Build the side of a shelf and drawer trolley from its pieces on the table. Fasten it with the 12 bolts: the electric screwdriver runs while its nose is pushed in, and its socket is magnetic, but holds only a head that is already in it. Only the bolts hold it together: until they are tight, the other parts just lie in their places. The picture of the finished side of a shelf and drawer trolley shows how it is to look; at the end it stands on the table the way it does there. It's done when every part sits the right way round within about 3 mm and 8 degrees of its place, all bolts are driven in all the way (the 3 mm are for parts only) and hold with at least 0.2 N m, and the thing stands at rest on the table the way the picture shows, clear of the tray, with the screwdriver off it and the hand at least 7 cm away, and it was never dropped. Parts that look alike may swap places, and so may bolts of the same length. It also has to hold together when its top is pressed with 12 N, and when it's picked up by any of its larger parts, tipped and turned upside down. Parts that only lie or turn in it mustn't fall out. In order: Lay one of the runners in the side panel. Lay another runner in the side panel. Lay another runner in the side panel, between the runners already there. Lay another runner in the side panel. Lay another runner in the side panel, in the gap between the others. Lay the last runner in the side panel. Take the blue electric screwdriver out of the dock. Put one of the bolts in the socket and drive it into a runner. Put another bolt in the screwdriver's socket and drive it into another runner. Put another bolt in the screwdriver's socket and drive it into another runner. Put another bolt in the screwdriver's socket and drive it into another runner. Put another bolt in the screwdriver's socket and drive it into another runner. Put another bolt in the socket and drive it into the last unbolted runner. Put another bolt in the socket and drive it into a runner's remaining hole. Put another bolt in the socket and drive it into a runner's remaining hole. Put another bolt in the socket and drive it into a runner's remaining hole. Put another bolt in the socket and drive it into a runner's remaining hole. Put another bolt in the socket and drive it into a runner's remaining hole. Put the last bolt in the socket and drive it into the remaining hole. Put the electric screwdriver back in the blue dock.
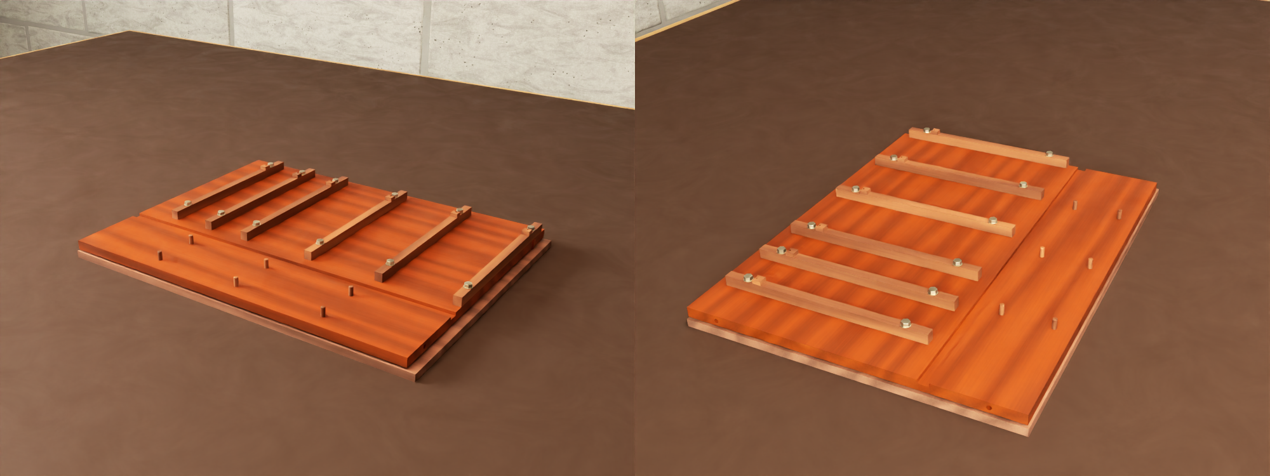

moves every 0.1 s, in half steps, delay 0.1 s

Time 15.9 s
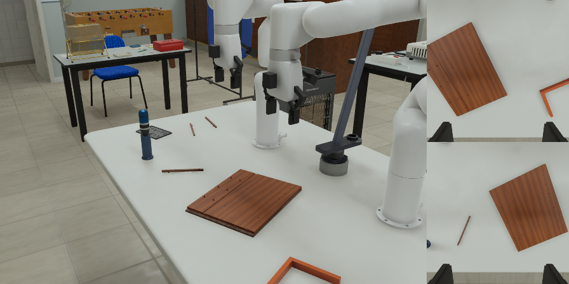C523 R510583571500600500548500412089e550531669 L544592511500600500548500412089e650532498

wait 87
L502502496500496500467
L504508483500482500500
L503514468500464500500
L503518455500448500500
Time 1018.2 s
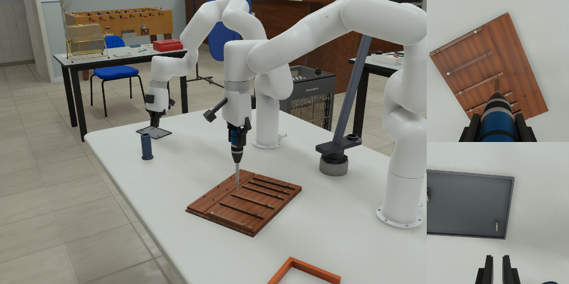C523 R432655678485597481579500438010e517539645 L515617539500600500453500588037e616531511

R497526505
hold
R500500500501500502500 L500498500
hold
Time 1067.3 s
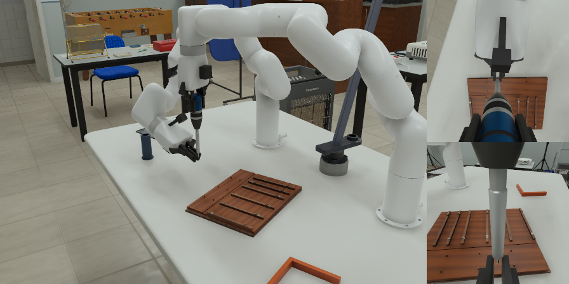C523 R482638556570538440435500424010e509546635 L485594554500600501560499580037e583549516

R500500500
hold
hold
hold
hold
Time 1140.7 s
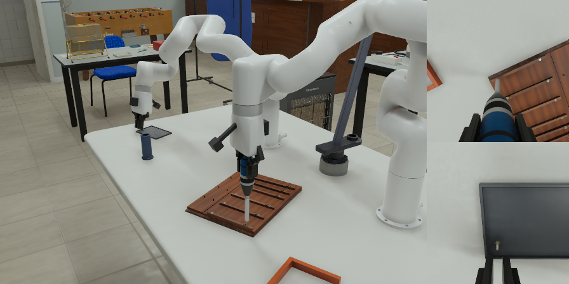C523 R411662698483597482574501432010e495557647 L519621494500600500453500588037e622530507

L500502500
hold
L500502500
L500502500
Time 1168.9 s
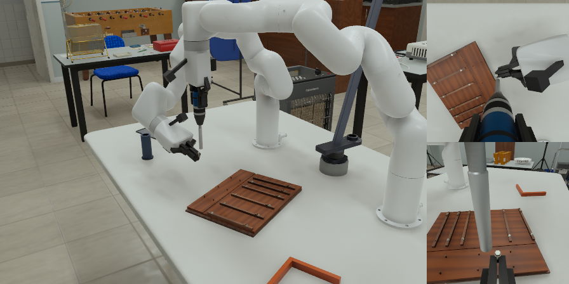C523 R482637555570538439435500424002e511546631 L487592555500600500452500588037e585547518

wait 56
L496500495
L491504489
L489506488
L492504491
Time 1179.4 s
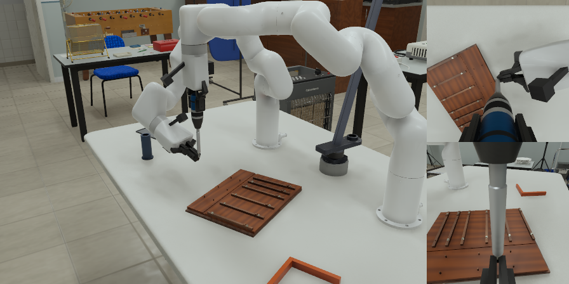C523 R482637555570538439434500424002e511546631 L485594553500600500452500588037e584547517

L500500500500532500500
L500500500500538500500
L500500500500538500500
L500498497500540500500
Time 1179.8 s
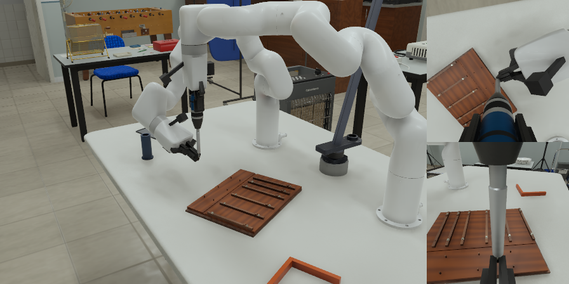C523 R482637555570538439435500424002e511546631 L485594553500600500470500595037e584547517

L502496499500540500500
L500498500499538498500
L500498500499538498500
L500498500500538500500
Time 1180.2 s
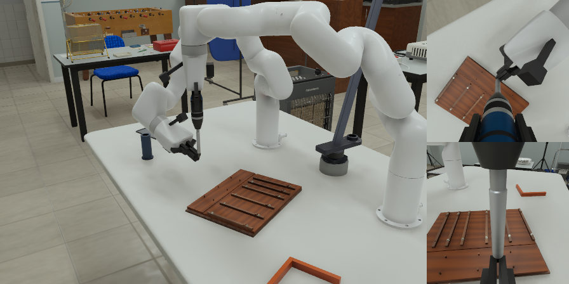C523 R482637555570538439435500424002e511546631 L485594553500600500499500600037e584547516

L500496500500538500500
L500496500500538500500
L500498500500538500500
L500496500500538500500
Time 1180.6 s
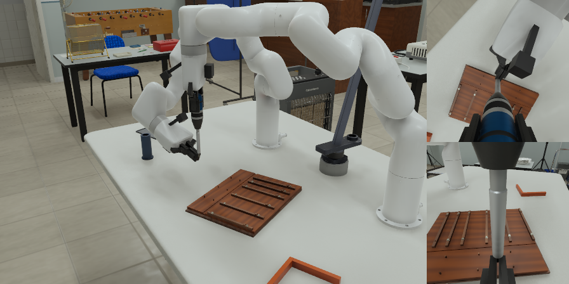C523 R482637555570538439435500424002e511546631 L485594553501600500527500596037e583548516

L500498500499538498500
L499496498500538500500
L499498498500534500500
L500498500500520500500
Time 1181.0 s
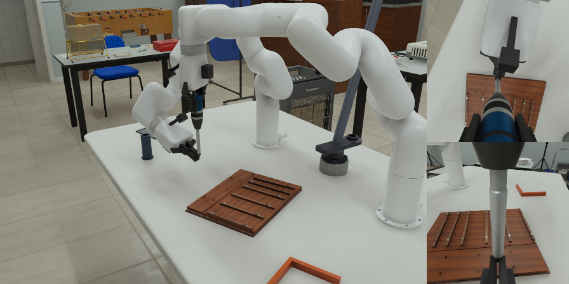C523 R482637555570538439434500424001e511546631 L485594553501600500553499585037e583548515

hold
L500496500
hold
Le504498507
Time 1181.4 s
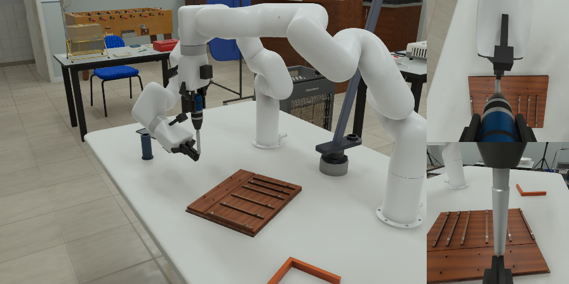C523 R482637555570538440435500424000e511546631 L485594552501600500560500580037e582549515

hold
hold
hold
hold
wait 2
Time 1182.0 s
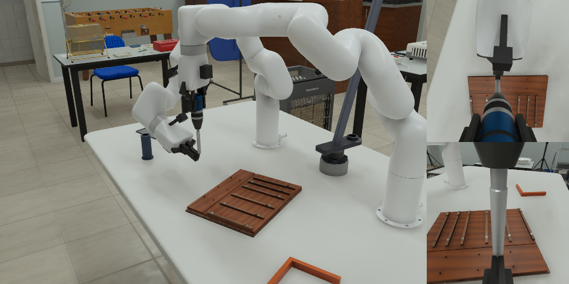C523 R482637555570538439434500424000e511546631 L485594552501600500560499580037e583548516

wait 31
R500500500500500500514
R500500500500500500510
hold
hold
hold
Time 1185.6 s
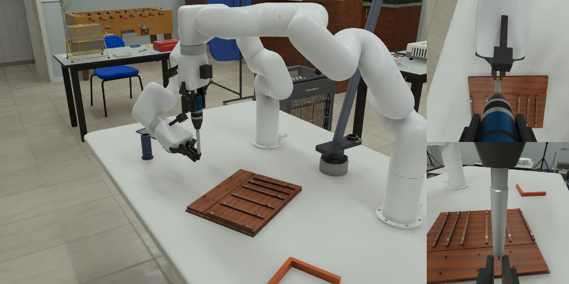C523 R482637555570538439435500424010e511546631 L485594553501600500560499580037e583548516

hold
hold
hold
hold
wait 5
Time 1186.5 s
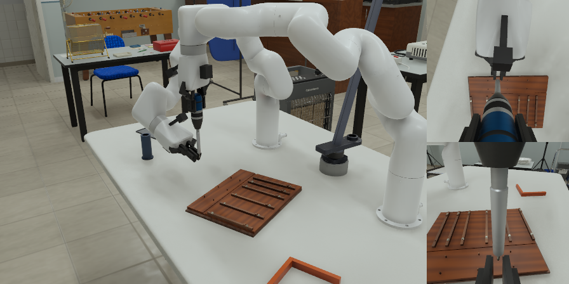C523 R482637555570538439434500424010e511546631 L485594553501600500560499580037e583548516

hold
hold
hold
hold
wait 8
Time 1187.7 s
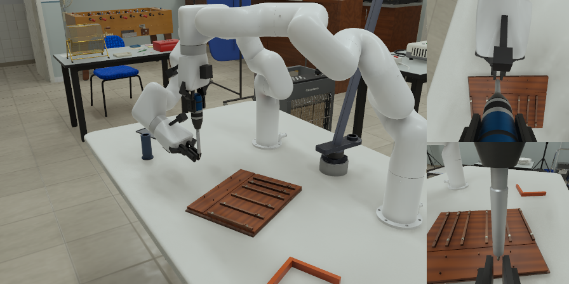C523 R482637555570538439435500424010e511546631 L485594553501600500560499580037e583548516

hold
hold
hold
hold
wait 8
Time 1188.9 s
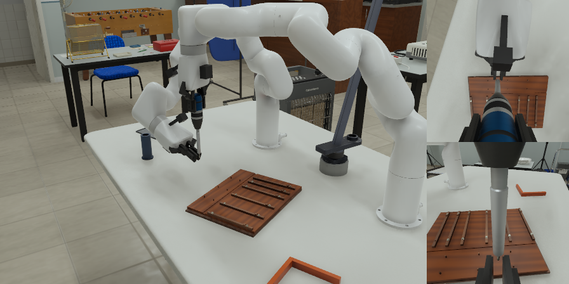C523 R482637555570538439434500424010e511546631 L485594553501600500560499580037e583548516

hold
hold
hold
hold
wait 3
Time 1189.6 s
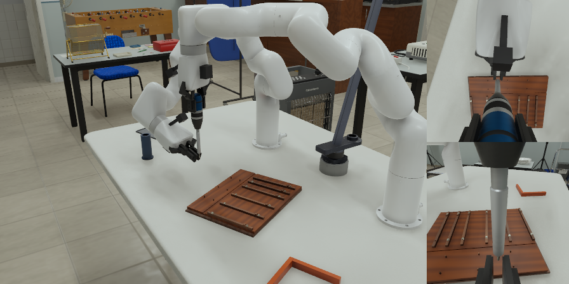C523 R482637555570538439434500424010e511546631 L485594553501600500560499580037e583548516

hold
hold
hold
hold
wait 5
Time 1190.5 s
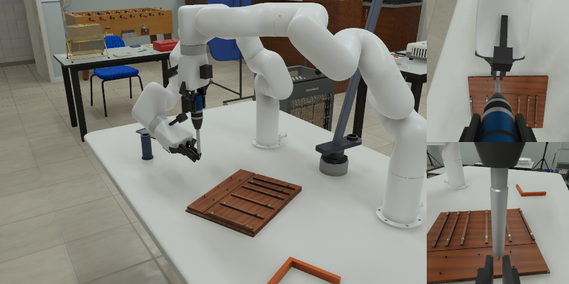C523 R482637555570538439435500424010e511546631 L485594553501600500560499580037e583548516

hold
hold
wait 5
R495498504500500500540
R480490517500500500540
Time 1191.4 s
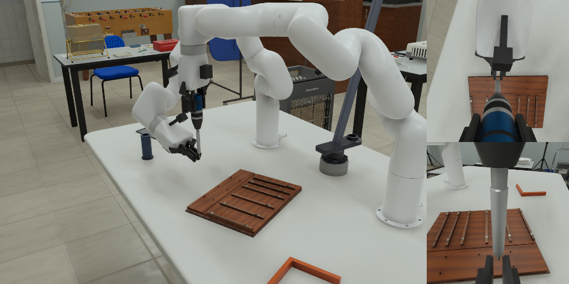C523 R482637555570538439435500424010e511546631 L485594553501600500560499580037e583548516

R475484530503500503540
R496488535510502518540
R535496525518500529535 L505498496
R566506514522500537500 L514498480
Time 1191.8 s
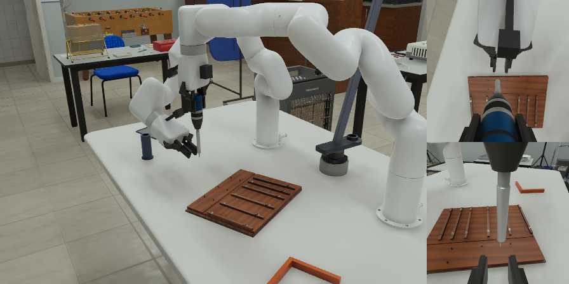C523 R481635561566546441434498425032e519540635 L485594552501600500560499580037e583548516

R579516513526502538500 L528498459
R585518508526500541500 L545498439
R582520508526500541500 L560498429
R583520509526500541500 L564496422
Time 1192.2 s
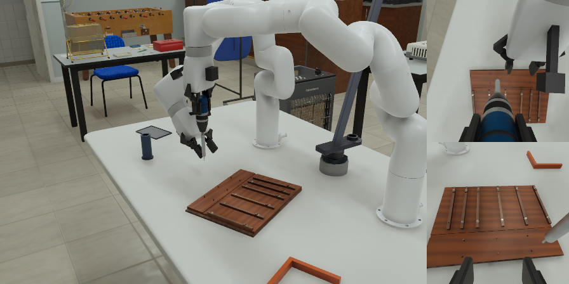C523 R494637563552569449435494425053e535532640 L491594545501600500560500580037e591542512

R582516511526500541500 L562498419
R580514512527500540500 L560496417
R576516513527500540500 L559496422
R580516512526498541500 L557494420
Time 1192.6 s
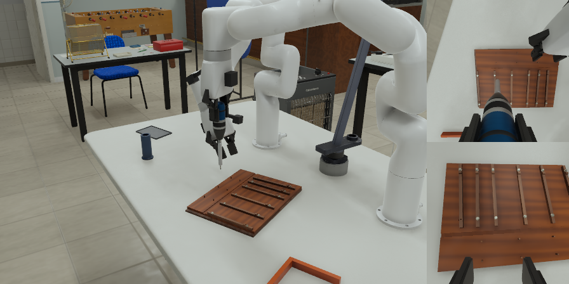C523 R511641565530589464437490423053e554529651 L504594528501600500560499580037e608533508

R580518512524498540500 L556494419
R579520511523500538500 L559494419
R572528509522500534500 L562496422
R556550506516500524500 L562498419
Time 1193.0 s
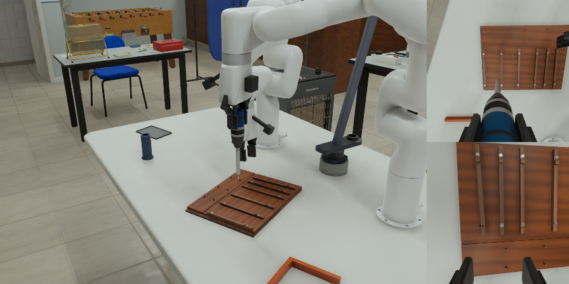C523 R527645568503598482441487421053e566530658 L516594511501600500560499580037e623530509

R538566507508500512500 L560500420
R524558509 L560498423
R513532502 L560498423
R505518503 L560496420
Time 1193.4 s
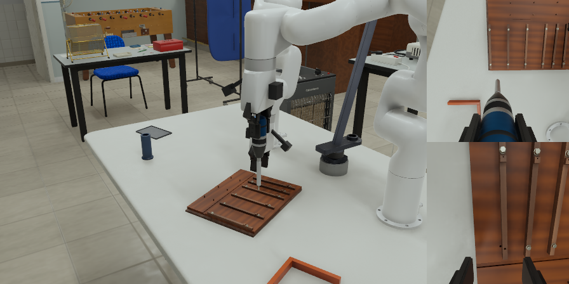C523 R536656569491599489442486420053e564530651 L529594494500600501560499580037e634529511

L560494423
L558496427
L548498436
L533500455
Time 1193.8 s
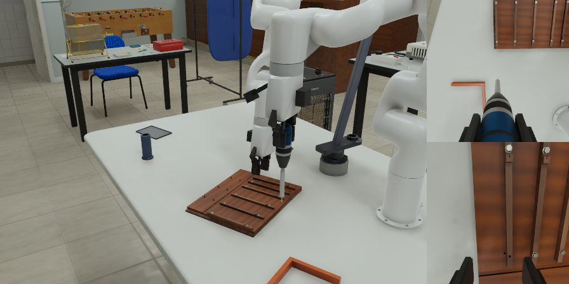C523 R537658569491599489442486420053e563530649 L542593478500600500560500580037e642530513

L519498473
L509498489
L505498496
hold
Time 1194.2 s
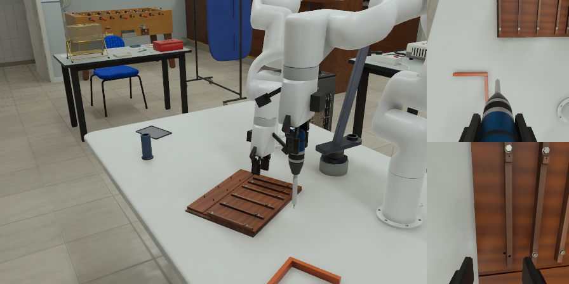C523 R537658569492599489442486420053e563530649 L547594471501600500560499580037e644530514

hold
hold
hold
hold
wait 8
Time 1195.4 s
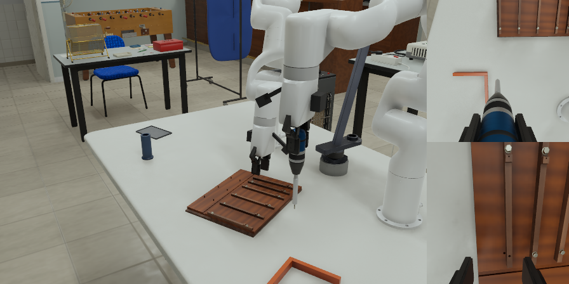C523 R537658569492599489442486420053e563530649 L547593471501600500560499580037e644530514

hold
hold
hold
hold
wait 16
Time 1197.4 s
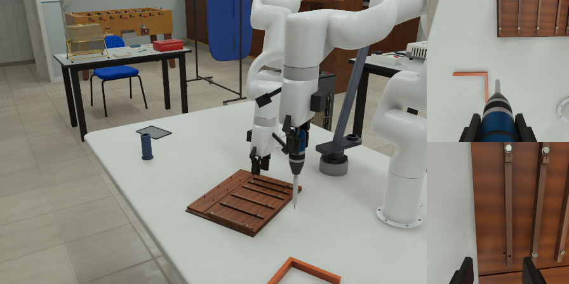C523 R537658569492599489442486420053e563530649 L547593471501600500560499580037e644530514

hold
hold
hold
hold
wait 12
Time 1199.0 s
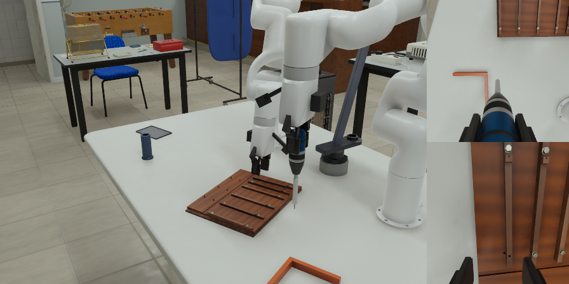C523 R537658569492599489442486420053e563530649 L547593471501600500560499580037e644530514

hold
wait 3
R500504500
R503508500
R504512502
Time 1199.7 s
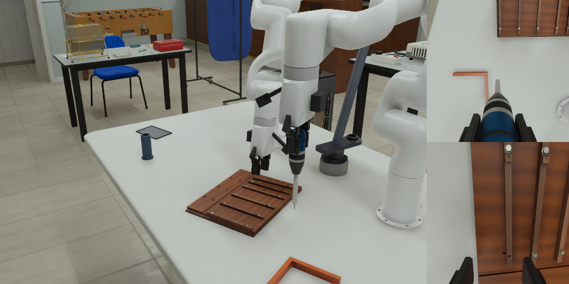C523 R537659569491599489442486420053e563530649 L547593471501600500560499580037e644530514

R501512502
R500512500
R500510500
R500510500
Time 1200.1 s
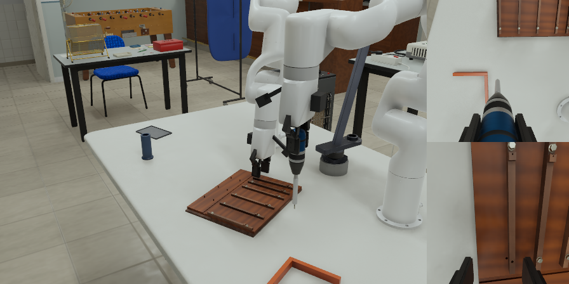C523 R537661569492599489442486420053e560530646 L547593471501600500560499580037e644530514

R500508500
R501508502
R500508500
R498508501
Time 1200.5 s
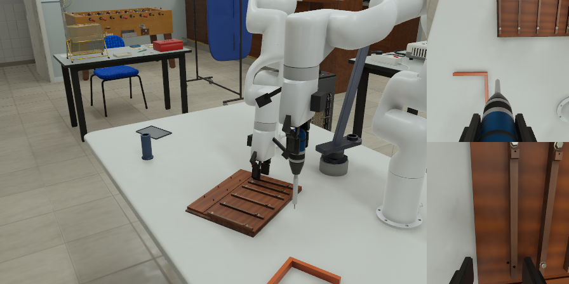C523 R538663570492599489442486420053e558530644 L547593471501600500560499580037e644530514

hold
hold
hold
hold
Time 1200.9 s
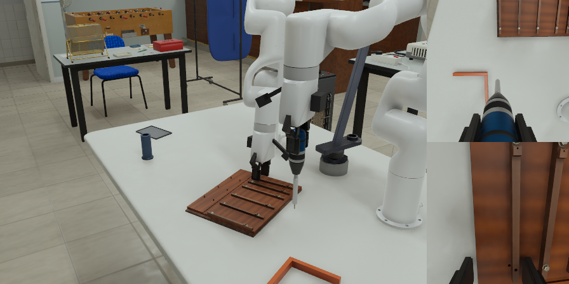C523 R537664570492599489442486420053e557530644 L547593471501600500560499580037e644530514

Re490500501
hold
R500500500502500499485
hold
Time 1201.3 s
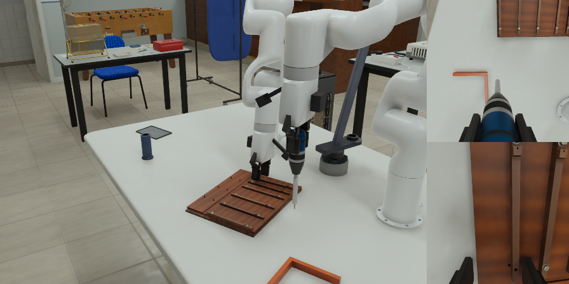C523 R537664570491599489442486420053e556530644 L547593471501600500560499580037e644530514

R502500499500500500500
hold
hold
hold
